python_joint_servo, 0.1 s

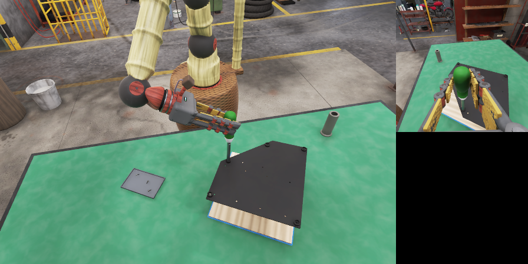R joints 29 11 32 85 56 87 47, 576 -35 309, 13 87 -47, 99 -15 1, 35. Torso joints 141. Base. Camera 1067 -198 776, -71 10 -70, 20 98 -6
arm.servo_j([0.501, 0.200, 0.554, 1.481, 0.980, 1.524, 0.822])
arm.gripper.move(0.035)
torso.move(0.141)
base.move(0.000, 0.000, 0.000)

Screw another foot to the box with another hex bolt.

arm.servo_j([0.499, 0.202, 0.557, 1.483, 0.979, 1.519, 0.819])
arm.gripper.move(0.026)
